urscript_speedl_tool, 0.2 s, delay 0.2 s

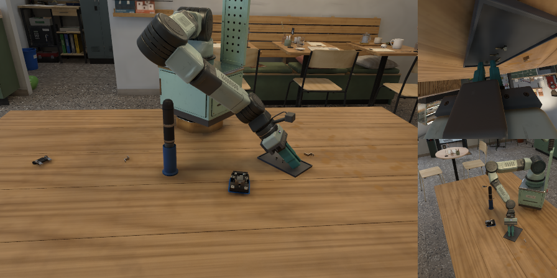R 283 487 816, 68 70 -23, 32 0 95, 14. Camera 508, 1 45 89, 100 -3 0

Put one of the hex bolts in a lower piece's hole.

speedl(in_tool([0.000, 0.000, 0.000, 0.00, 0.00, 0.00]), a=5)
rq_move(254)
